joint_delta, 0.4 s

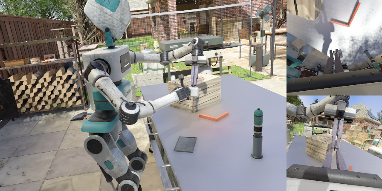R joints 51 38 -64 95 -54 27 -67, 527 49 975, 25 95 -16, 97 -26 0, 16. L joints 78 24 -57 71 -82 97 122, 528 55 1003, -14 -51 -85, 97 -26 0, 6. Torso joints 344. Base. Camera 546 -1351 1380, -22 93 -29, 97 20 -11

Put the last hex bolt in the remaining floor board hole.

R501551499537498500520500 L512519511521516519515494 B500500500
